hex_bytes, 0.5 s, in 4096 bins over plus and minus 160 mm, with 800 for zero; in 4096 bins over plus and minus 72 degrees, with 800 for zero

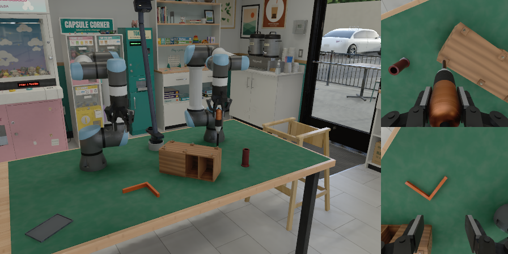R -309 428 1266, 0 100 0, -94 0 33, 55. L 146 425 1481, -1 100 0, -98 -1 -19, 34. Camera 758, 0 32 95, 100 0 0

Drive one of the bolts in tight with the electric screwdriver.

8008008008008008005B67FF800830800800800FF4
